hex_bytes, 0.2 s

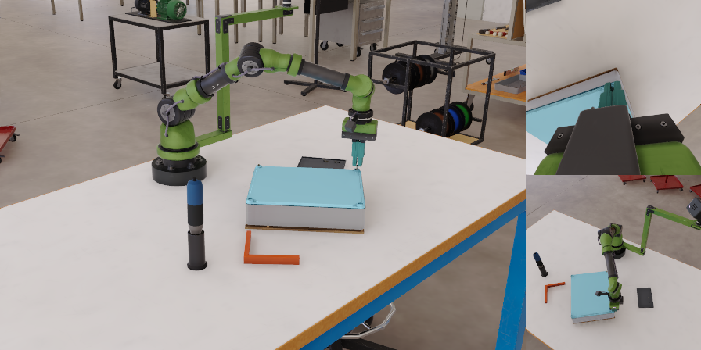R 275 699 1759, 0 100 0, 96 0 -26, 5. Camera 803, 0 39 92, 100 0 0

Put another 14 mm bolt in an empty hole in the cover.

80080E820800800800F3E
